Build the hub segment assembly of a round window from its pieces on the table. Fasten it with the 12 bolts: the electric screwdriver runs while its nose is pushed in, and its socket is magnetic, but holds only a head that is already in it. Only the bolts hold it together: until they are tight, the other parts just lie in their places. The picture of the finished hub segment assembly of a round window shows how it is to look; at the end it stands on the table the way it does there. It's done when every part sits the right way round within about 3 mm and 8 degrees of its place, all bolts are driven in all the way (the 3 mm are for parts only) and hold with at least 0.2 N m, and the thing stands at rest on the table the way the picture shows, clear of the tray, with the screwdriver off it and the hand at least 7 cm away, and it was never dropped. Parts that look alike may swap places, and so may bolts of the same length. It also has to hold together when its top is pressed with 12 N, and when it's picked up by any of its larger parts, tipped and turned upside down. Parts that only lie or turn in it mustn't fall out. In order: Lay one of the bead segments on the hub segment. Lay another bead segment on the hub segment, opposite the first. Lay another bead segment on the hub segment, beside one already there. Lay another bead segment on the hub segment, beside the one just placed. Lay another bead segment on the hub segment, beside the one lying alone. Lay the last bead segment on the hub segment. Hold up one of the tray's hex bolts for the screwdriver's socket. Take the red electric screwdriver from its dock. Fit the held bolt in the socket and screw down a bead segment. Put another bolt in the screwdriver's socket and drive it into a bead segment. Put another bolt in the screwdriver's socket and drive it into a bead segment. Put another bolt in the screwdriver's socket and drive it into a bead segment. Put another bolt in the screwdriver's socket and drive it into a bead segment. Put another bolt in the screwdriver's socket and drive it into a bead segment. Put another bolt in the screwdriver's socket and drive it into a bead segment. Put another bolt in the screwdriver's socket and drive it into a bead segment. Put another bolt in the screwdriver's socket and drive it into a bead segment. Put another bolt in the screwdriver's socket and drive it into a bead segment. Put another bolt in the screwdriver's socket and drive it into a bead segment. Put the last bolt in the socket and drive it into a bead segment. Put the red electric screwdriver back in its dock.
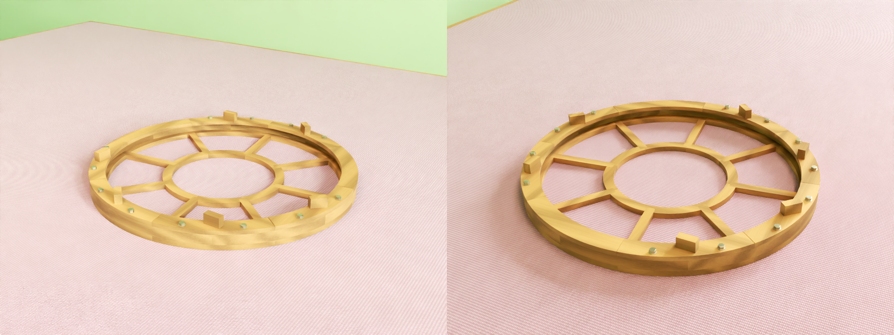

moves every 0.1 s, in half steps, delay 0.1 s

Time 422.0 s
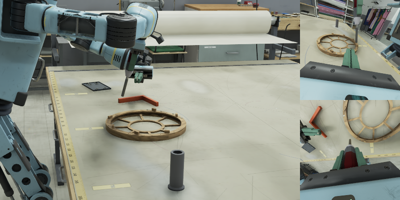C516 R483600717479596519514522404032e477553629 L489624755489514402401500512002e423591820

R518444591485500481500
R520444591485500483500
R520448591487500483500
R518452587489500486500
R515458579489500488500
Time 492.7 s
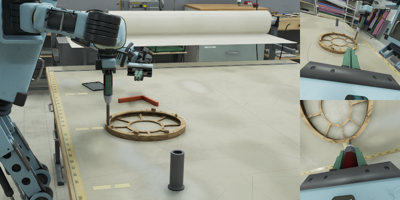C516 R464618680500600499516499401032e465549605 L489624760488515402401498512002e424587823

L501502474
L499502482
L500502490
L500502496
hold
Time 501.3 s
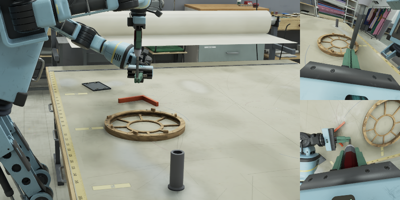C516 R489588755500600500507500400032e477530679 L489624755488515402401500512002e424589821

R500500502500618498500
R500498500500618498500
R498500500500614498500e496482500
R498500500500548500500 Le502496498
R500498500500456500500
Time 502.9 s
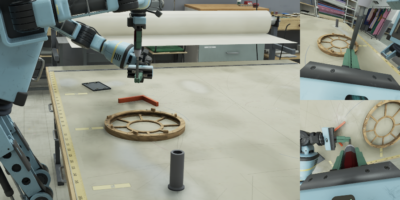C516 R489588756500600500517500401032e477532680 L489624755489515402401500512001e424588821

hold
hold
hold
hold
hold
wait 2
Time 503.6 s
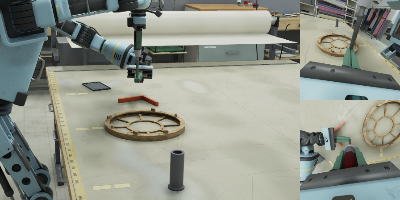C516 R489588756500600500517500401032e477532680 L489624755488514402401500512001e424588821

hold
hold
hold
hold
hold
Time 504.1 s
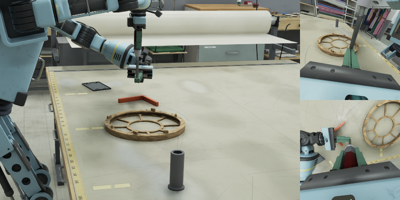C516 R489588756500600500517500401032e477532680 L489624755488514402401500512001e424588821

hold
hold
hold
hold
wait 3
L500500500500500500515
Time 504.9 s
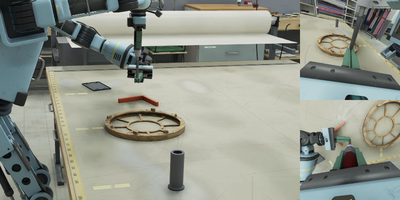C516 R489588756500600500517500401032e477532680 L489624755488514402401500512002e424588821

L500500500500500500510
hold
hold
L500500502
R500494500 L500500510
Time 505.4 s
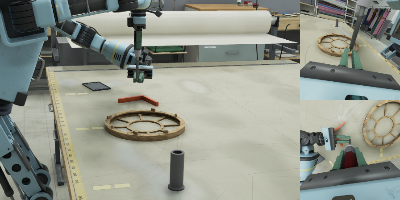C516 R489588756500600500516500401032e477532680 L489624755488514402401500512012e424588821

R498490496 L501498520502500502500
R495484478 L496498536508500508500
R492482456 L488502548517500519503
R487494429e513484426 L476510557531498535500
R482508411 L467514561542496546495
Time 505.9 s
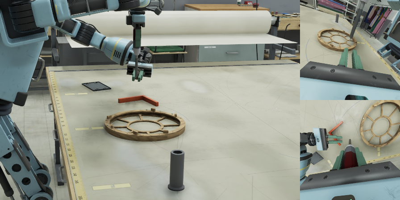C516 R488586749500600500517500401032e478530675 L487625764487522403401488511015e423586825

R480516403 L463516563548492550500
R480516401 L464516559550488550500
R480518401 L464516557552484548500
R480520401 L464514555552482544500e489440536
R480520401 L466514553552478542500
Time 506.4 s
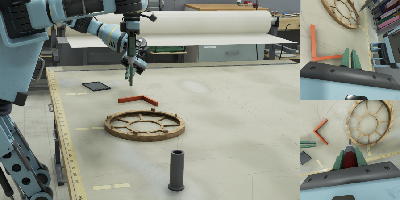C516 R483590723500600500517500401032e480530649 L477629780479555420417446485008e419573837

R482520401e480506403 L468514553552474538500
R482520403 L466512551555470536500
R482518405 L466510551555468532500
R480520405 L468512551555464528500
R480518405 L470512551555462526500
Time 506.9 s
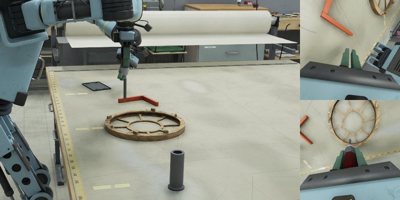C516 R478596697500600500516500401032e475533623 L468632794474581448447443437008e416559844

R480516405e448514410 L468512553557460522500
R482518407 L468510555557460516500
R484526415 L468510555556458512500e498458506
R485534429e447522438 L466514555556456508500
R490542454 L466516555556454504500e498476502
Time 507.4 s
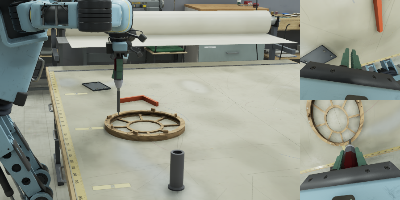C516 R473603673500600500516500401032e460538599 L460636808473595484486480403008e414548847

R497538476e483512481 L470512555556454498500e492496506
R496536490 L464526557554454496500
R502512500 L472518557554456490500e490516506
R500508500 L468526555553458488500
L470532551545464486500e488538505
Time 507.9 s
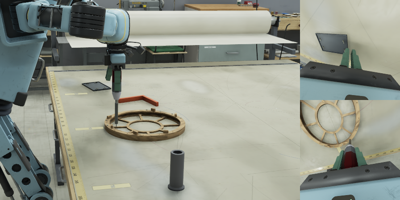C516 R472611668500600500517500401032e456542594 L451641823476594523527529408008e412546848

L476534539533476487500
L481532529520484493500
L489524518
L494518510502498498500
hold
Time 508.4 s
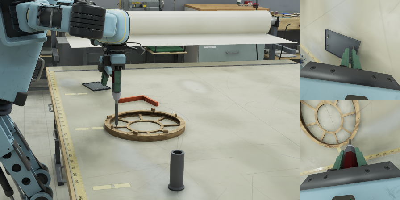C516 R472611668500600500516500401032e456542594 L446648832478589539544545422008e410553849

hold
hold
hold
L498500500
hold
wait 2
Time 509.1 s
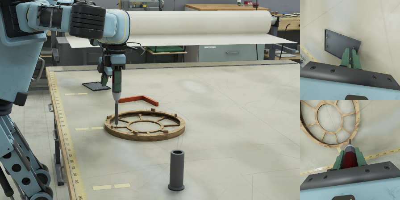C516 R472611668500600500516500401032e456542594 L446649832478590539545544422008e409553849

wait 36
R494500500 L498506500
R490504498 L496512498
R490508498 L496514498
R494508500 L498512498
R498506502 L500508498
L502504496496500498500
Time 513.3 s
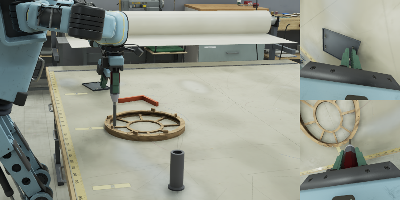C516 R471613668500600500516500401032e455543594 L445651831478590539545544422008e410555849

R500500500 L502502498486500493500
R500500500 L500502498475500487500
L500504500469500481500
R500498500 L500504500467500481500
R500498498 L500506500467502481500
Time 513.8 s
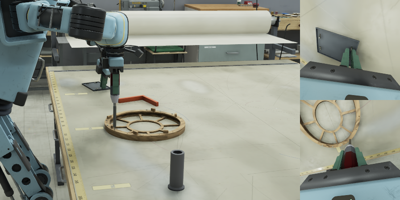C516 R471614668500600500517500401032e456543594 L445652831486596524548528417007e401554853

L500506498469500483500
L500506498477500487500
R498500500 L500506500488500494500
L500504500496500496500
L500504500
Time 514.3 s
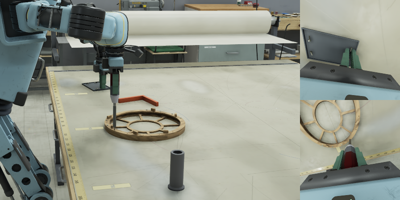C516 R470614668500600500516500401032e455544594 L445654831499600501549501413007e389555857

L500504500500500500500
L500504500500500502493
hold
R502500502
hold
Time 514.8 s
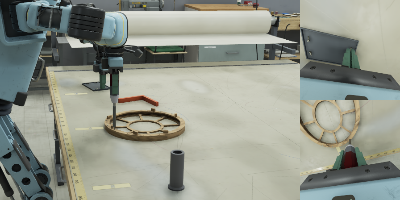C516 R470614668500600500516500401032e455544594 L445654831500600500549500413001e389555857

hold
R500500500
hold
R502502498
hold
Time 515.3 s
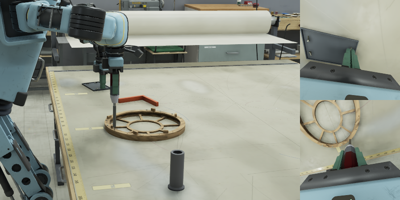C516 R471614668500600500516500401032e455544594 L445654831500600500549500413002e389555858

R500504500
hold
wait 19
R500500500
R500496500
R502494500
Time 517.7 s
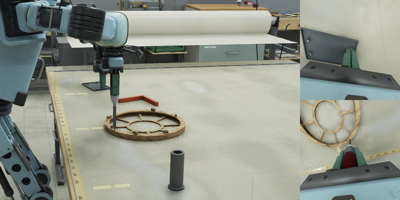C516 R471614668500600500516500401032e455544594 L445654831500600500549500413002e389555858

hold
hold
hold
R500500502
hold
R500500500
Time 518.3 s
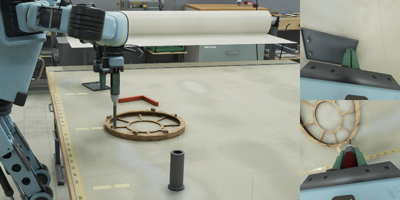C516 R471613668500600500516500401032e455543594 L445654831500600500549500413002e389555858

hold
R500500498
R498500500
hold
R500498502
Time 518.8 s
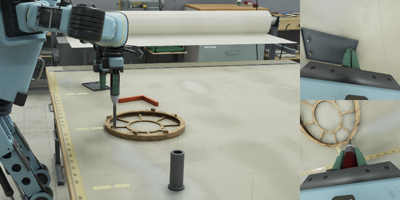C516 R471614667500600500516500401032e455544594 L445654831500600500549500413002e389555857

R502498502
hold
R502500500
R500502500
hold
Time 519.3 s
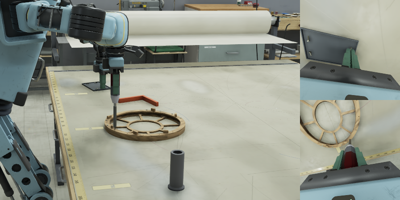C516 R471614668500600500517500401032e455544594 L445654831500600500549500413002e389555858

hold
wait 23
R500502500 L498500502
R500510500 L498490502
R500514500 L502478498500502500500
R500512500 L506470492496508500500
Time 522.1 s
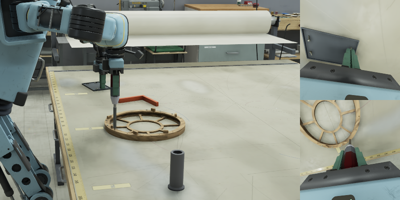C516 R471615668500600500516500401032e455544594 L445653831499600500549501413002e388554858

R500512500 L507466484490516502500
R500510498 L511460478484524501500
R500508498 L519458471480530499500e502484500
L523464465476534499500
R500508500 L528470459474538497500
